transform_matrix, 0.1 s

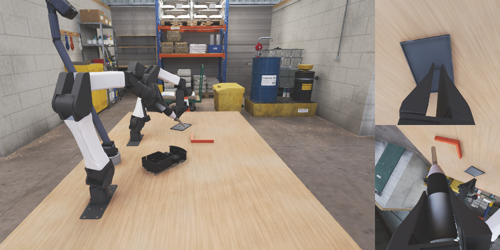R 263 13 255, 58 64 -50, -77 23 -60, 36. L 292 518 65, 1 -1 -100, -67 74 -1, 12. Camera 368 -1014 498, 0 96 -30, 100 -1 -1
right matrix: 0.274 -0.768 0.579 0.263 -0.731 0.225 0.644 0.013 -0.625 -0.600 -0.500 0.255; gripper: 0.036
left matrix: -0.738 -0.674 0.011 0.292 -0.674 0.738 -0.005 0.518 -0.005 -0.011 -1.000 0.065; gripper: 0.012

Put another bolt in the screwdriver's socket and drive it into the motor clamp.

right matrix: 0.274 -0.768 0.579 0.264 -0.731 0.225 0.644 0.013 -0.625 -0.600 -0.500 0.256; gripper: 0.026
left matrix: -0.869 -0.495 0.017 0.292 -0.495 0.869 -0.007 0.521 -0.012 -0.014 -1.000 0.066
